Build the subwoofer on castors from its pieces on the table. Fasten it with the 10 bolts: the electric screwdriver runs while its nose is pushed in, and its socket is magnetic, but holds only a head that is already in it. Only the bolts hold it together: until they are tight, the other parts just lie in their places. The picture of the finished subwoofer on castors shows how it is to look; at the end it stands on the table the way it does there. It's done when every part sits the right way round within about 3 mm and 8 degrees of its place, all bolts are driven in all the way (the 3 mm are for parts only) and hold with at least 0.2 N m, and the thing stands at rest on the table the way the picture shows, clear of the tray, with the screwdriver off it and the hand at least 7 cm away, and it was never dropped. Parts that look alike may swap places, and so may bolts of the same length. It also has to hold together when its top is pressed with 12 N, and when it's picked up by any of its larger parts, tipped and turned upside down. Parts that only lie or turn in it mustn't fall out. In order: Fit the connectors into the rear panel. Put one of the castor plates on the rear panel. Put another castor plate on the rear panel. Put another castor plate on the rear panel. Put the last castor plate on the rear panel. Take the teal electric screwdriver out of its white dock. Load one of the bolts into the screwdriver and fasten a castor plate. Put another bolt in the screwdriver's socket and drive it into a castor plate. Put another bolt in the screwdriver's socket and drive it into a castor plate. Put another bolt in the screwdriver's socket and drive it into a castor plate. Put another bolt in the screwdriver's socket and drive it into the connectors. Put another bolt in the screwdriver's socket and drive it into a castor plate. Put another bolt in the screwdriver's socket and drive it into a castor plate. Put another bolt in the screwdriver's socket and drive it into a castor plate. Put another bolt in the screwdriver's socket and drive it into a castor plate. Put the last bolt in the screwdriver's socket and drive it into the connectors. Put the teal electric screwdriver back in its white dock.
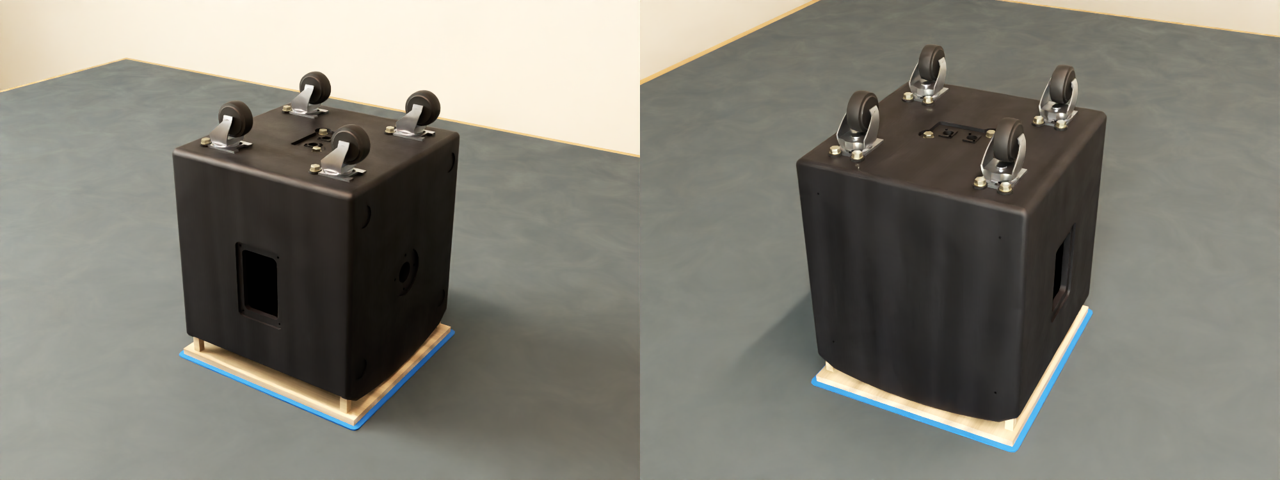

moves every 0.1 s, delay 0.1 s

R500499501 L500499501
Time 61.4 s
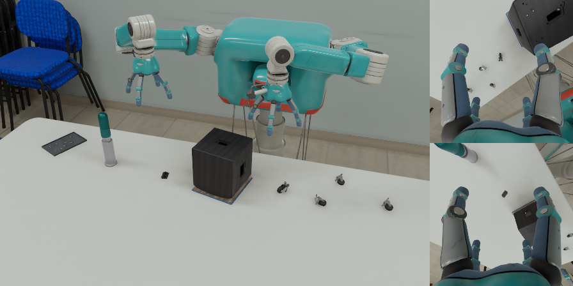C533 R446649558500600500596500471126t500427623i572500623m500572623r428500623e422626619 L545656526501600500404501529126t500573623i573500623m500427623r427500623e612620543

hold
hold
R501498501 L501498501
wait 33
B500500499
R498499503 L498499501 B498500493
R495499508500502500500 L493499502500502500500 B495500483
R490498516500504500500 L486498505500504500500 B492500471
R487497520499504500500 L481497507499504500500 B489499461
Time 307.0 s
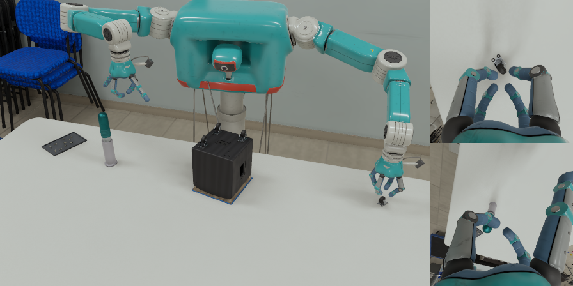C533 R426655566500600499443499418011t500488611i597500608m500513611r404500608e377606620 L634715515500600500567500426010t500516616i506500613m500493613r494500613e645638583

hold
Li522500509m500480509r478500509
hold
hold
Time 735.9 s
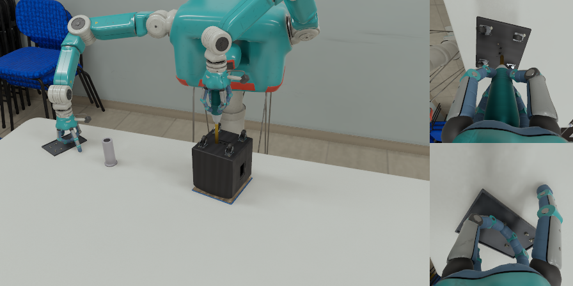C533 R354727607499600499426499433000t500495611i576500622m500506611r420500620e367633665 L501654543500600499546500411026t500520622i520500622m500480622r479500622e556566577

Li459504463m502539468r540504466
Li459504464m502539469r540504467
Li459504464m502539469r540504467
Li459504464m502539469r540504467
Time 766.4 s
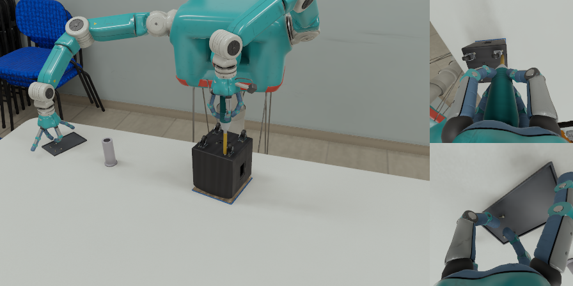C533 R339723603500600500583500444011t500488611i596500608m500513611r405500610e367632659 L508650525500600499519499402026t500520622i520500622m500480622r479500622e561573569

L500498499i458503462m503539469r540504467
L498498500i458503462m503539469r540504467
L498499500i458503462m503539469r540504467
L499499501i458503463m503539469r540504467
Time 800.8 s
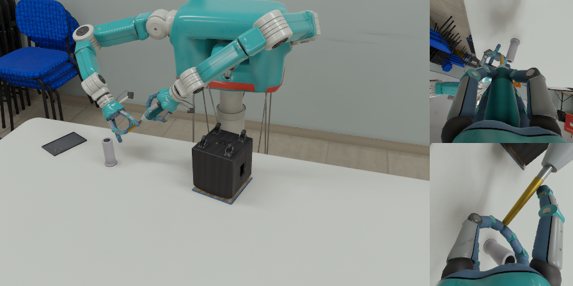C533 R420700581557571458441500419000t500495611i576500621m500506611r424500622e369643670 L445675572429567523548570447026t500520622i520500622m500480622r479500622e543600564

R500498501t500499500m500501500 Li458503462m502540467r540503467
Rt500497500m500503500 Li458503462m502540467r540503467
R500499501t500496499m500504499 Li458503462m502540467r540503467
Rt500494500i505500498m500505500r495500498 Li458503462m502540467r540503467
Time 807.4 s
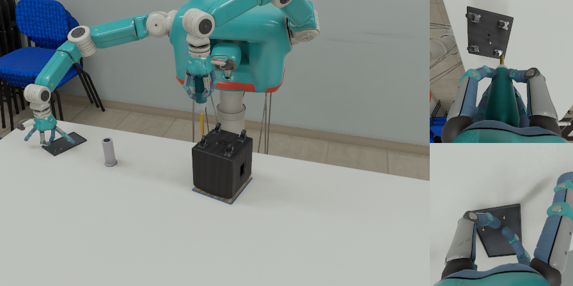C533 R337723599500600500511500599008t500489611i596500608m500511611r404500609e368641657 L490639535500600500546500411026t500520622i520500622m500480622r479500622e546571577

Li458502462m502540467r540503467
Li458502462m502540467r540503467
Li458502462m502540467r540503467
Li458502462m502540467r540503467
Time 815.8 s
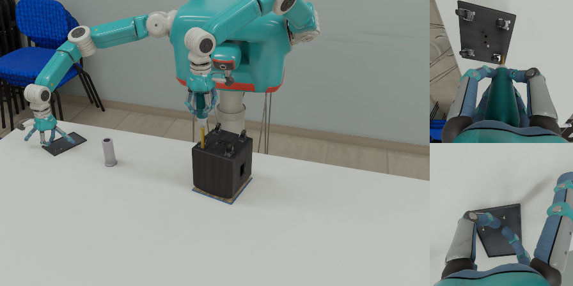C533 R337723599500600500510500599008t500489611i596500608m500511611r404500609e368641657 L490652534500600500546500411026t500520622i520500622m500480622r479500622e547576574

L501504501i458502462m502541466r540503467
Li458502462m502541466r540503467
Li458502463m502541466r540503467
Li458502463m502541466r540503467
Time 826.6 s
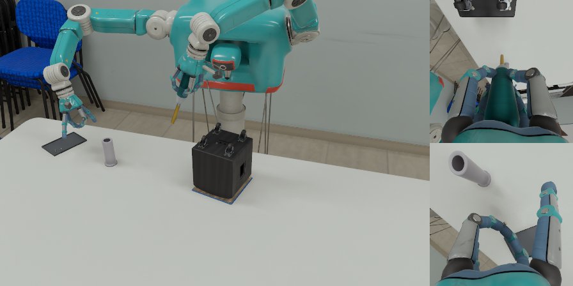C533 R377699590531592476412538528000t500495611i582500619m500506611r425500622e367622669 L474643553463592513522522405026t500520622i520500622m500480622r479500622e558572571

R537493494482471501500 L487512517501506513500i458502462m502541466r540502467
R538497494482472501500 L487514516501506513500i458502462m502541466r540502467
R539497492481472502500 L488514516501506514500i458502462m502541466r540502467
R539498492480472503500 L488514516501506514500i458502462m502541466r540502467
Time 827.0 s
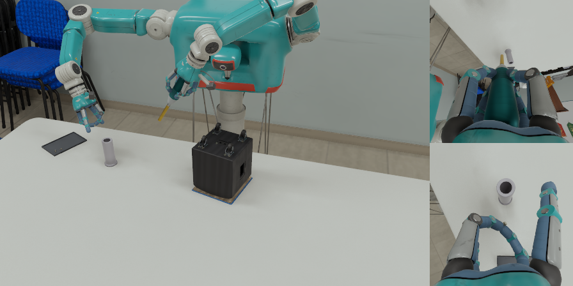C533 R393697586542585468410536478000t500495611i582500619m500506611r425500622e367626671 L468650560447583519508527404026t500520622i520500622m500480622r479500622e561579565

R538499492479473503500 L487515516500505514500i458502462m502541466r540502467
R538500492478475504500 L485517516500504512500i458502463m502541466r540502467
R538500492478476504500 L482518516500504510500i458502463m502541466r540502467
R533501493481480504500 L477520515500503508500i458502462m502541466r540502467
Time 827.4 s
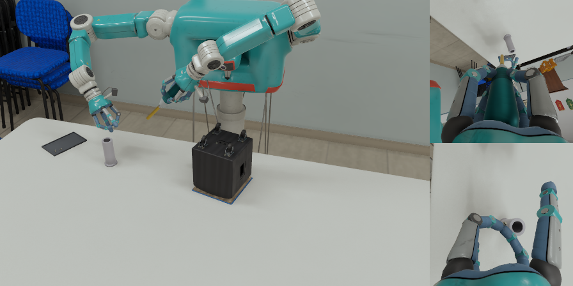C533 R410697583552576461426517435000t500495611i582500619m500506611r425500622e368637671 L461657566434571523496527404026t500520622i520500622m500480622r479500622e561589560

R525504495485485504500 L473523513i458502462m502541466r540502467
R515505498490491502500 L474523511500500502500i458502463m502541466r540502467
R506505500496496501500 L477520510i458502463m502541466r540502467
R502503501499499500500 L485513507500500500500i458502463m502541466r540502467
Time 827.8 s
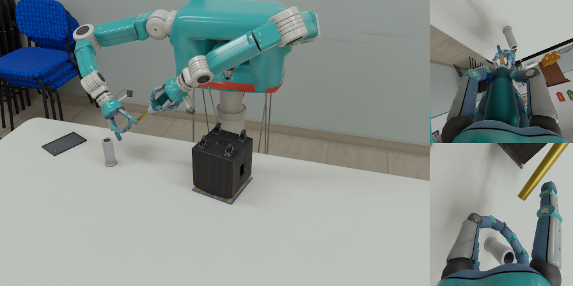C533 R420700580557571458440500420000t500495611i582500619m500506611r425500622e370645670 L448669572430567525492527404026t500520622i520500622m500480622r479500622e550599560

Rm500489490 L492506504i458502462m502541466r540502467
R500499501500500500500 L497502502i458502463m502541466r540502467
Li458502463m502541466r540502467
R500498501 Li458502463m502541466r540502467
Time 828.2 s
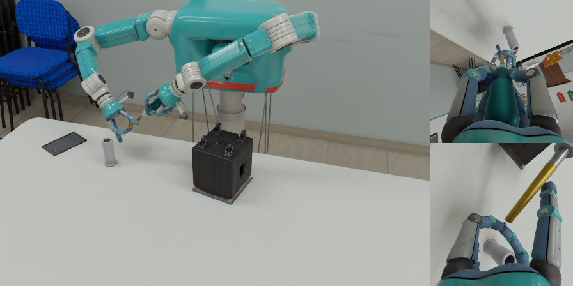C533 R420700580557570458440500420000t500495610i582500619m500506611r425500622e370645671 L446671573430567525492527404026t500520622i520500622m500480622r479500622e547601561

Li458502463m502541466r540502467
Li458502463m502541466r540502467
Li458502463m502541466r540502467
Li458502463m502541466r540502467
Li458502463m502541466r540502467
Li458502463m502541466r540502467
Li458502463m502541466r540502467
Li458502463m502541466r540502467
Li458502463m502541466r540502467
Li458502463m502541466r540502467
Li458502463m502541466r540502467
Li458502463m502541466r540502467
Li458502463m502541466r540502467
Rm500488490 Li458502463m502541466r540502467
Li458502463m502541466r540502467
Li458502462m502541466r540502467
Li458502462m502541466r540502467
Rt500506496 Li458502463m502541466r540502467
Li458502463m502541466r540502467
Li458502463m502541466r540502467
Li458502462m502541466r540502467
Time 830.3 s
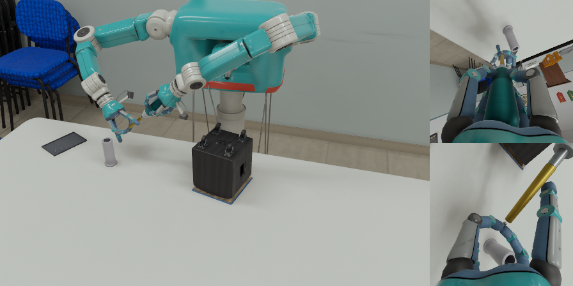C533 R420700581557571458440500420000t500495611i582500619m500506611r425500622e370645671 L446671573430567525492527404026t500520622i520500622m500480622r479500622e547601561

Li458502462m502541466r540502467
Li458502463m502541466r540502467
Li458502463m502541466r540502467
Li458502462m502541466r540502467
Li458502462m502541466r540502467
L500500499i458502462m502541466r540502467
L500502498i458502463m502541466r540502467
L499503498i458502463m502541466r540502467
L499503498i458502462m502541466r540502467
L499501500i458502462m502541466r540502467
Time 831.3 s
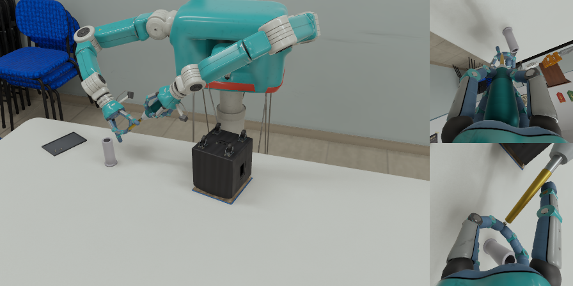C533 R420700581557571458440500420000t500495611i582500619m500506611r425500622e370645671 L445673572430567525492527404026t500520622i520500622m500480622r479500622e547604561

R500497501 L499499501i458502462m502541466r540502467
L499498501i458502462m502541466r540502467
Li458502462m502541466r540502467
Li458502462m502541466r540502467
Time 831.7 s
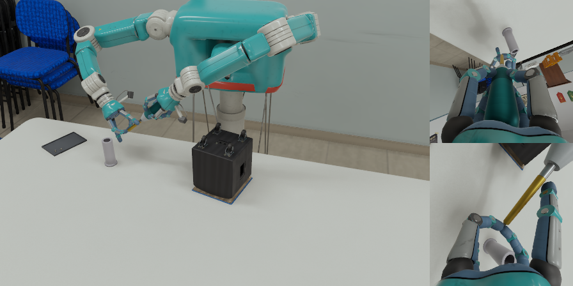C533 R419700581557571458440500420000t500495611i582500619m500506611r425500622e370645671 L445674572430567525492527404026t500520622i520500622m500480622r479500622e546604561

Li458502462m502541466r540502467
Li458502462m502541466r540502467
Li458502462m502541466r540502467
Li458502462m502541466r540502467
Li458502462m502541466r540502467
L500498501i458502462m502541466r540502467
Li458502462m502541466r540502467
L500498501i458502462m502541466r540502467
L500498501i458502462m502541466r540502467
L500498501503497499500i458502462m502541466r540502467
L500498501509491497500i458502462m502541466r540502467
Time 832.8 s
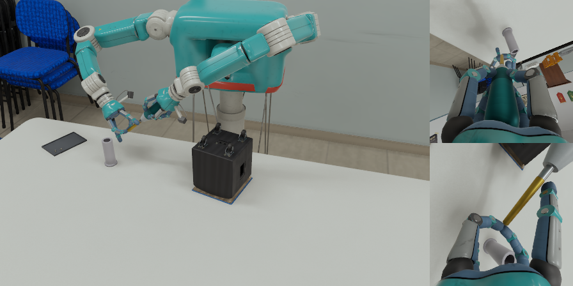C533 R419700581557571458440500420000t500495611i582500619m500506611r425500622e370645671 L445674572430567525494529404026t500520622i520500622m500480622r479500622e546604561

L499498501513488496500i458502462m502541466r540502467
L499498502514487496500i458502462m502541466r540502467
L500498501513487495500i458502462m502541466r540502467
L501498501513487495500i458502463m502541466r540502467
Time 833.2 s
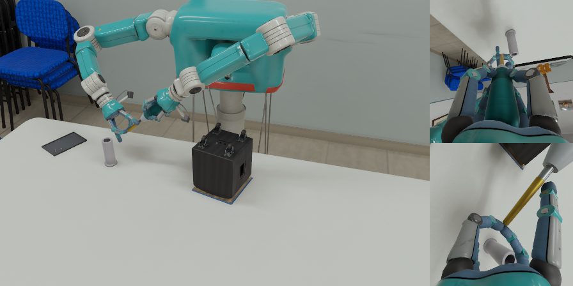C533 R419700581557571458440500420000t500495611i582500619m500506611r425500622e370645671 L444675572430567525514547413026t500520622i520500622m500480622r479500622e545603562

R501498501 L500498501513487496500i458502462m502541466r540502467
L500498500514487496500i458502462m502541466r540502467
Rm500488489 L500498500514488495500i458502462m502541466r540502467
L500498501513487495500i458502463m502541466r540502467
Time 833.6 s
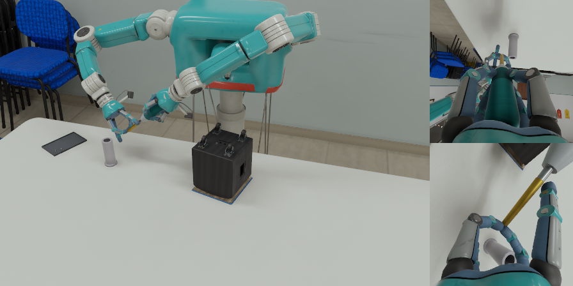C533 R420700581557571458440500420000t500495611i582500619m500506611r425500622e370645671 L444675572430567525533562429026t500520622i520500622m500480622r479500622e544602563

L500497501513487496500i458502463m502541466r540502467
L500497501514487496500i458502463m502541466r540502467
L500498501514487495500i458502462m502541466r540502467
L500498501513487495500i458502462m502541466r540502467
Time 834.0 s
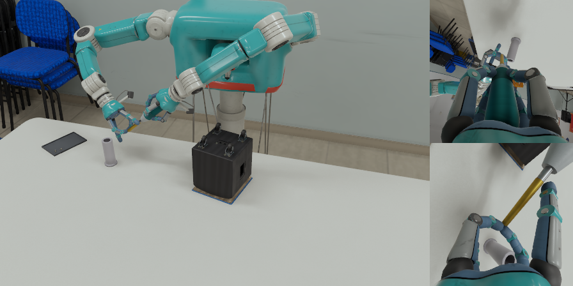C533 R420700581557571458440500420000t500495611i582500619m500506611r425500622e370645671 L444675572430566525550572451026t500520622i520500622m500480622r479500622e543601563

L501498501513487496500i458502462m502541466r540502467
L501498501513488496500i458502463m502541466r540503467
L500498501510491497500i458502462m502541466r540503467
Li458502462m502540466r540503467
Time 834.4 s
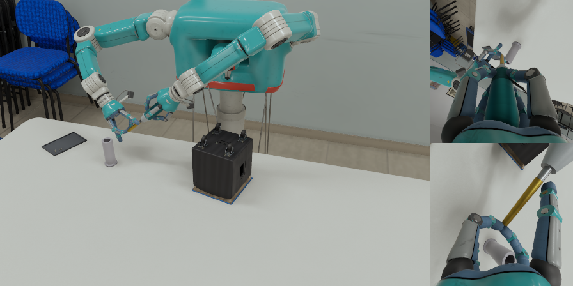C533 R420700581557571458440500420000t500495611i582500619m500506611r425500622e370645671 L444675572429566525561575474026t500520622i520500622m500480622r479500622e543600564

L500498501i458502462m502541466r540503467
L500498501500500500500i458502462m502541466r540503467
Li458502462m502541466r540503467
Li458502462m502540466r540503467
Li458502462m502540466r540503467e496495504
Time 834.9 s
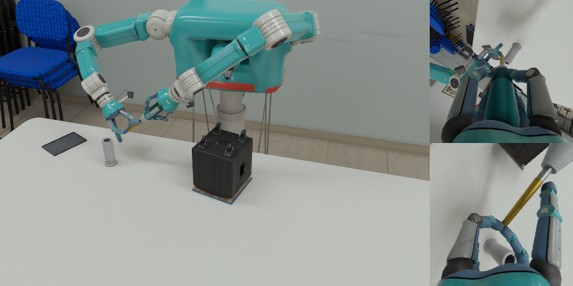C533 R419700581557571458440500420000t500495611i582500619m500506611r425500622e370645671 L444675572429566525561575475026t500520622i520500622m500480622r479500622e543600564

Li458502462m502540466r540503467
Li458502462m502541466r540503467
L500498501499501500500i458502462m502541466r540503467
L501498500497502501500i458502462m502540466r540503467
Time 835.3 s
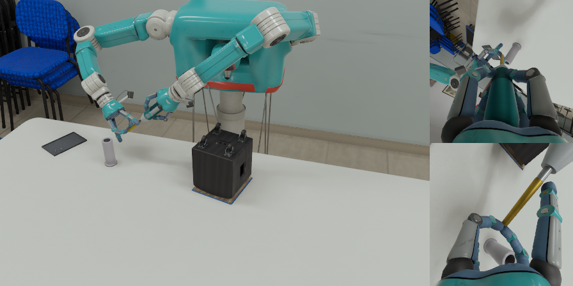C533 R420700581557571458440500420000t500495611i582500619m500506611r425500622e370645671 L444675572429566525561575474026t500520622i520500622m500480622r479500622e542598565

L500497501495505502500i458502462m502540466r540503467
L500497501492508503500i458502462m502540466r540503467
L500498501489510504500i458502462m502540466r540503467
L500498501488511505500i458502462m502540466r540503467
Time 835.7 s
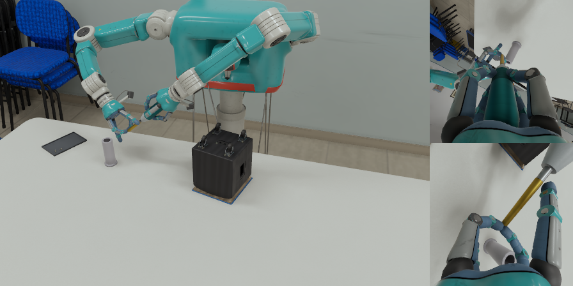C533 R420700581557571458440500420000t500495611i582500619m500506611r425500622e370645671 L444675572429566525555573460026t500520622i520500622m500480622r479500622e542599565

L500498501489510504500i458502462m502540466r540503467
L500498501494506502500i458502462m502541466r540503467
Li458502463m502540466r540503467
L500498501i458502463m502540466r540503467
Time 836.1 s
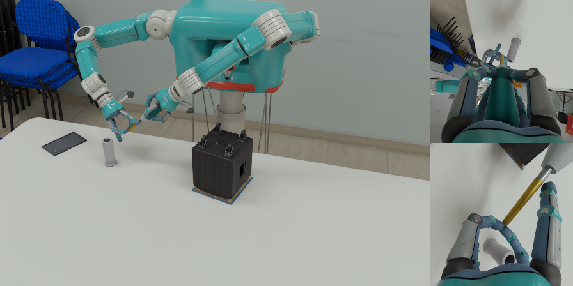C533 R420700581557571458440500420000t500495611i582500619m500506611r425500622e370645671 L444675572430566525548571448026t500520622i520500622m500480622r479500622e543600564

Li458502462m502540466r540503467
Li458502462m502540466r540503467
Li458502462m502540466r540503467
Li458502462m502540466r540503467
R501499500t500504497m500490492 Li458502462m502540466r540503467
Rt500501499m500497498 Li458502462m502540466r540503467
R500499501t500499500m500501500 Li458502462m502540466r540503467
Rt500498500m500502500 Li458502462m502541466r540503467
Rt500496500m500504500 Li458502463m502541466r540503467
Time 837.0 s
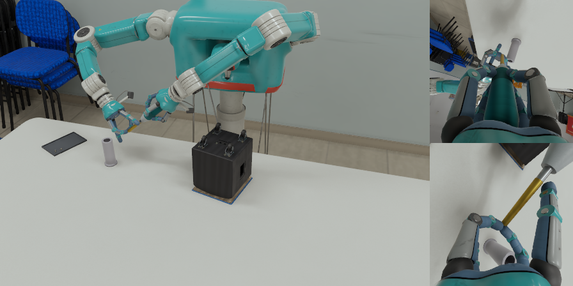C533 R420700581557570458440500420000t500494611i582500619m500506611r425500622e370645671 L444675572430566525548571448026t500520622i520500622m500480622r479500622e542600564

Rt500495500m500505500 Li458502463m502540466r540503467
Rt500495500i507500495m500505500r490500495 Li458502462m502540466r540503467
Ri508500495r488500494 Li458502462m502540466r540503467
Ri508500494r486500491 Li458502462m502540466r540503467
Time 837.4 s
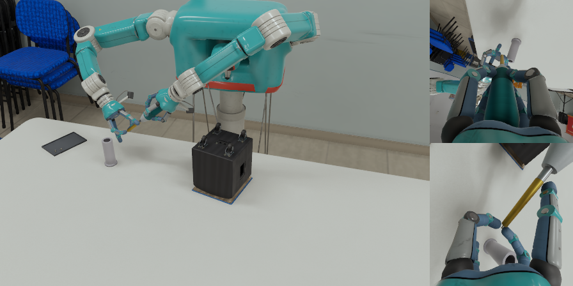C533 R420700581557571458440500420009t500489611i585500617m500511611r420500620e370645671 L444675572430566525548571448026t500520622i520500622m500480622r479500622e542600564

R500499501i508500494r488500491 Li458502462m502540466r540503467
R498500501i507500494 Li458502462m502540466r540503467
R497502502r493500494 Li458502462m502540466r540503467
R496502502i502500498 Li458502462m502540466r540503467
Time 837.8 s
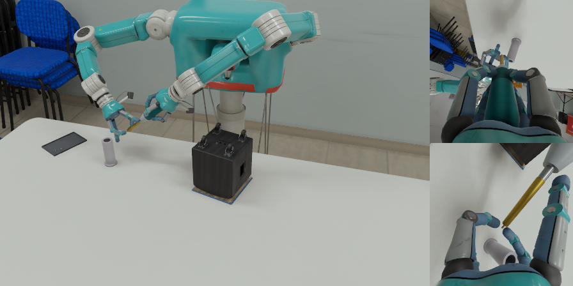C533 R419701581557571458440500420011t500488611i594500610m500512611r409500613e370645671 L444675572430566525548571448026t500520622i520500622m500480622r479500622e542600564

R496502502r498500498 Li458502462m502540466r540503467
R497502502i502500498r497500497 Li458502462m502540466r540503467
R498501502r498500498 Li458502462m502540466r540503467
Rr498500498 Li458502462m502540466r540503467
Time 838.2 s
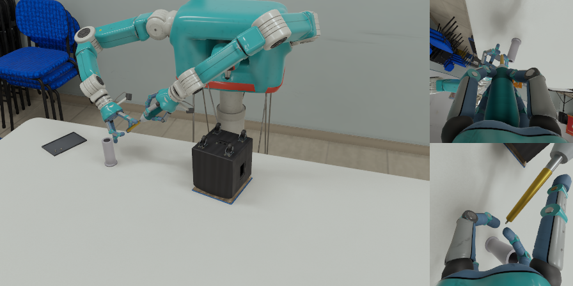C533 R417703582557571458440500420011t500488611i593500612m500512611r408500612e370646672 L444675572430566525548571448026t500520622i520500622m500480622r479500622e542600564

Ri502500498 Li458502462m502540466r540503467
Rr498500498 Li458502462m502540466r540503467
Ri502500498 Li458502462m502540466r540503467
Ri502500498 Li458502462m502540466r540503467
Ri502500498 Li458502462m502540466r540503467
Li458502462m502540466r540503467
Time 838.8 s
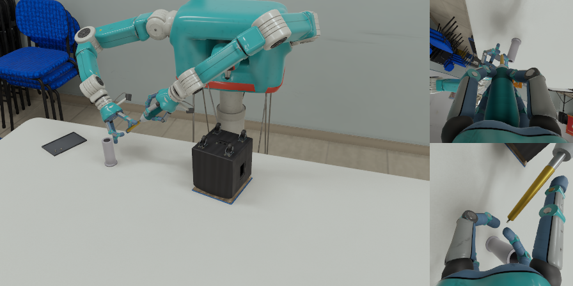C533 R417703582557571458440500420011t500488611i590500614m500512611r410500614e370646672 L444675572429566525548571448026t500520622i520500622m500480622r479500622e542600564

Li458502462m502540466r540503467
Li458502462m502540466r540503467
Li458502462m502540466r540503467
Li458502462m502540466r540503467
Li458502462m502540466r540503467
Li458502462m502540466r540503467
Li458502462m502540466r540503467
Li458502462m502540466r540503467
Li458502462m502540466r540503467
Li458502462m502540466r540503467
Li458502462m502540466r540503467
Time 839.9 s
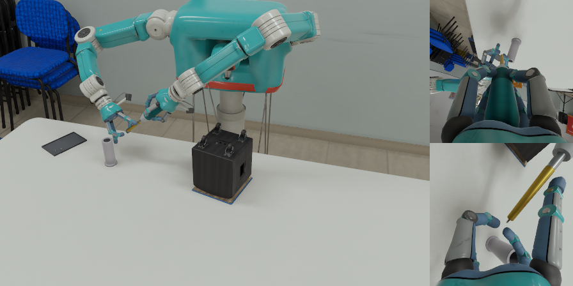C533 R417703582557571458440500420011t500488611i590500614m500512611r410500614e370646672 L444675572430566525548571448026t500520622i520500622m500480622r479500622e542600564

Li458502462m502540466r540503467
Li458502462m502540466r540503467
Li458502462m502540466r540503467
Li458502462m502540466r540503467
Li458502462m502540466r540503467
Li458502462m502540466r540503467
Li458502462m502540466r540503467
R499498501501501500500i506500495m500499500r494500495 L502496500i458502462m502540466r540503467
R496498503505505498500t500503498i505500496m500495497r495500496 L504494499i458502462m502540466r540503467
R492497506510510496500t500506496i502500498m500491494r498500499 L508490497i458502462m502540466r540503467
R486497510516517494500t500507495i497500502m500489492r503500503 L513486496i458502462m502540466r540503467
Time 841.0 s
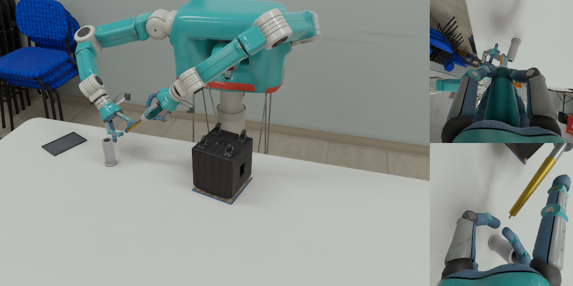C533 R415703583556572459434508425004t500491609i593500611m500508608r406500611e370644672 L446673571430566525548571448026t500520622i520500622m500480622r479500622e544598564

R481497512520523492500t500505497i494500504m500492495r506500505 L518481494i458502462m502540466r540503467
R479497514522526492500t500496504i504500496m500506505r496500497 L522477493499500499500i458502462m502540466r540503467
R479498515522528492500i506500495 L524474491498501498500i458502462m502540466r540503467
R479498515522529492500 L526474491497502496500i458502462m502540466r540503467
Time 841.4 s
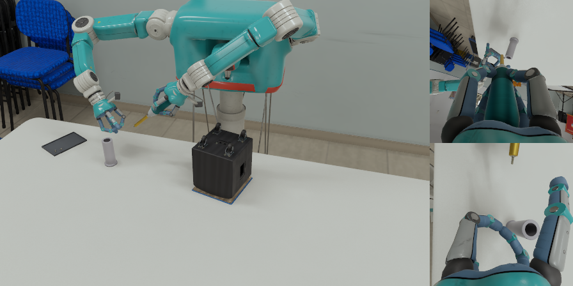C533 R406702588550578463415535461004t500491610i593500611m500508609r407500612e368633674 L455665568431568525548569446026t500520622i520500622m500480622r479500622e552589563

R479499515521529492500r497500497 L528474491495503494500i458502462m502540466r540503467
R478499515521529493500r497500497 L528473491493504492500i458502462m502540466r540503467
R477499516521530494500 L529473490492504490500i458502462m502540466r540503467
R477498516520531494500 L529472489492505489500i458503462m502540466r540503467
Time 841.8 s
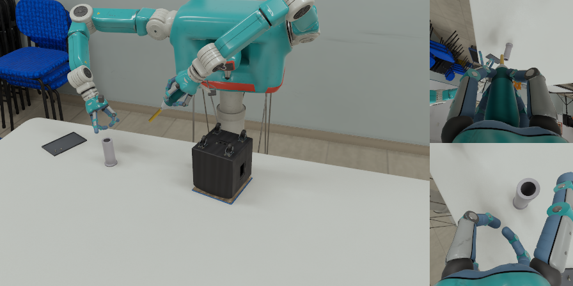C533 R397703595543585468414549514008t500489611i596500609m500511611r406500611e368621674 L467655563440577521553558438026t500520622i520500622m500480622r479500622e558575569

R478498516519531495500 L529472489492505489500i458503462m502540466r540503467
R479498515518532495500 L529473490492505489500i458503462m502540466r540503467
R480499514517532496500 L529475491492506489500i458503462m502540466r540503467
R480499511517533496500 L529476491493506489500i458503462m502540466r540503467
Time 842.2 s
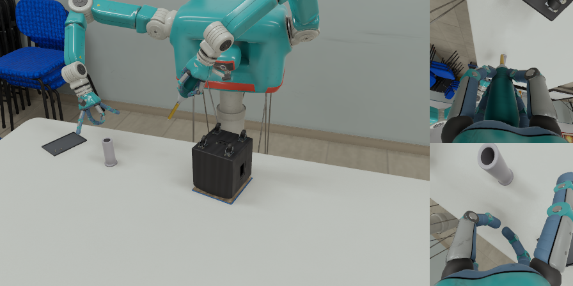C533 R387703601535590474437544564008t500489611i596500609m500511611r406500611e369610672 L480644559455588516556541428026t500520622i520500622m500480622r479500622e562563578

R479500506516533496500 L530478490493506489500i458503462m502540466r540503467
R477503501515533497500 L532484488493506488500i458503462m502540466r540503467
R477507498515534498500 L533489488493506488500i458503462m502540466r540503467
R477509495515535498500 L534494487494506489500i458503462m502540466r540503467
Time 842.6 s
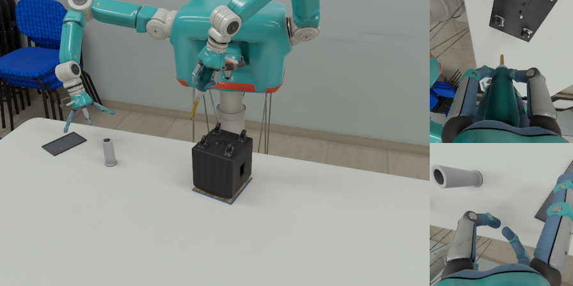C533 R377705602528594479480527594008t500489611i596500609m500511611r406500611e369613671 L495638554473596509554523419026t500520622i520500622m500480622r479500622e565557584

R477510494514535499500 L535497487495506489500i458503462m502540466r540503467e513497498
R478509493513535500500 L536497487495507488500i458503462m502540466r540503467e517501493
R478508493512535500500 L535497487495506488500i458503462m502540466r540503467e518502492
R478508494511535501500 L531497489495505490500i458503462m502540466r540503467
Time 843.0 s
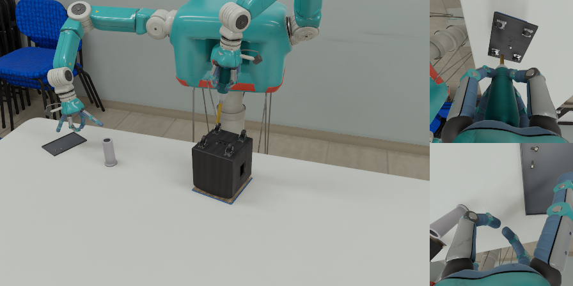C533 R367710599519597486531508595008t500489611i596500609m500511611r406500611e367622669 L511638548490599504549508413026t500520622i520500622m500480622r479500622e572557582

R477509494510536501500 L525497492496505492500i458503462m502540466r540503467e510499499
R477509494509536502500 L518497496498503494500i458502462m502540466r540503467
R477509493509536503500 L510497498499502496500i458502462m502540466r540503467e505502498
R478509493508536503500 L504497499i458502462m502540466r540503467
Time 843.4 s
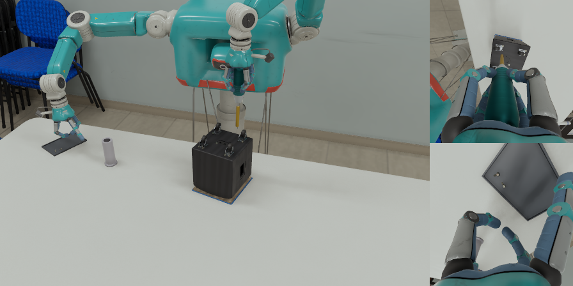C533 R355715595510599493580497560008t500489611i596500609m500511611r406500611e367630663 L519638545500600500545500411026t500520622i520500622m500480622r479500622e575557582

R478509494507536503500 Li458502462m502540466r540503467
R478508494506536504500 Li458502461m502540466r540503467
R480509494505534504500 Li458502461m502540466r540503467
R483510495504527504500 Li458503462m502540466r540503467
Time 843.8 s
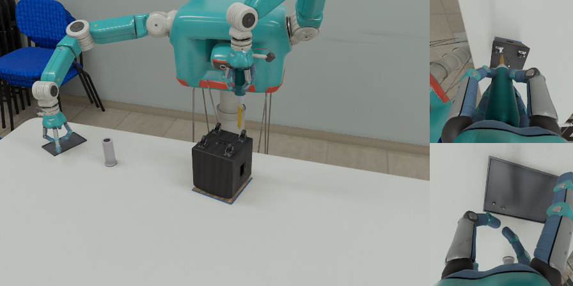C533 R347719593503600498598497517008t500489611i596500609m500511611r406500611e368637657 L519638545500600500545500411026t500520622i520500622m500480622r479500622e576557581

R488510497503519503500 Li458503462m502540466r540503467
R493507499501511502500 Li458503462m502540466r540503467
R498504500 Li458502461m502540466r540503467
R500501500 Li458502461m502540466r540503467
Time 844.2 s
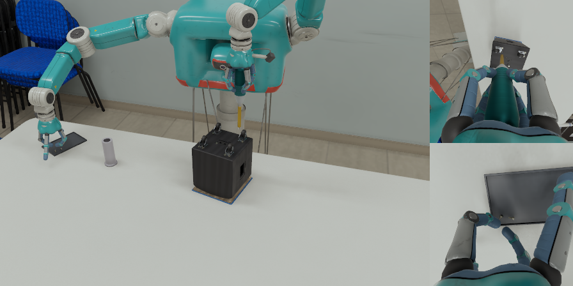C533 R343723592500600500600500498008t500489611i596500609m500511611r406500611e368641653 L519638545500600500545500411026t500520622i520500622m500480622r479500622e575557581

Li458503462m502540466r540503467
R500498501 Li458503462m502540466r540503467
R500498501500500500500 Li458503462m502540466r540503467
Li458503461m502540466r540503467
Li458503461m502540466r540503467
